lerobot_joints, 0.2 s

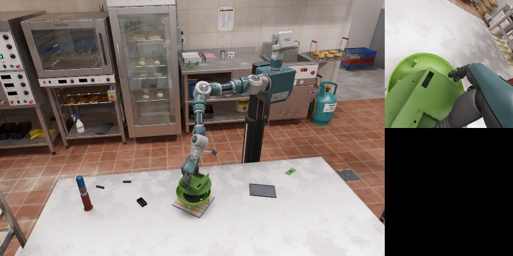R joints 67 97 -104 78 60 -29 65, 349 -706 119, 1 0 -100, 58 -81 0, 96, tips 15 -11 123, 24 104 125, 6 104 125, -10 40 66, -21 40 59. Torso joints 751. Base. Camera 1355 -1088 1069, -81 31 -50, 37 93 -2
{"j1.pos": 67.0, "j2.pos": 97.1, "j3.pos": -103.6, "j4.pos": 78.5, "j5.pos": 59.7, "j6.pos": -28.7, "j7.pos": 64.7, "grip.pos": 100, "thumb_x.pos": 14.7, "thumb_y.pos": -10.7, "thumb_z.pos": 123.5, "index_x.pos": 23.8, "index_y.pos": 104.5, "index_z.pos": 124.8, "middle_x.pos": 6.0, "middle_y.pos": 103.9, "middle_z.pos": 125.5, "ring_x.pos": -9.6, "ring_y.pos": 40.4, "ring_z.pos": 66.1, "little_x.pos": -21.3, "little_y.pos": 39.6, "little_z.pos": 59.1, "t1.pos": 751.2, "forward.pos": 0.0, "left.pos": 0.0, "turn_left.pos": 0.0}

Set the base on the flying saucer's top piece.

{"j1.pos": 66.7, "j2.pos": 96.8, "j3.pos": -104.1, "j4.pos": 78.4, "j5.pos": 58.7, "j6.pos": -28.1, "j7.pos": 66.2, "grip.pos": 100, "thumb_x.pos": 14.9, "thumb_y.pos": -10.2, "thumb_z.pos": 123.8, "index_x.pos": 23.7, "index_y.pos": 104.0, "index_z.pos": 124.9, "middle_x.pos": 5.9, "middle_y.pos": 104.0, "middle_z.pos": 125.4, "ring_x.pos": -9.6, "ring_y.pos": 40.4, "ring_z.pos": 66.2, "little_x.pos": -21.2, "little_y.pos": 39.6, "little_z.pos": 58.5, "t1.pos": 751.2, "forward.pos": 0.0, "left.pos": 0.1, "turn_left.pos": 0.0}
